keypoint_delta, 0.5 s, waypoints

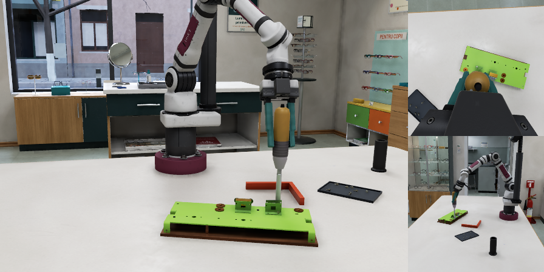R 172 200 905, 2 93 -37, -100 0 -6, 35. Camera 385, 0 20 98, 100 -1 0

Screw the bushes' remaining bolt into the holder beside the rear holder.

R500500499466500496534500500
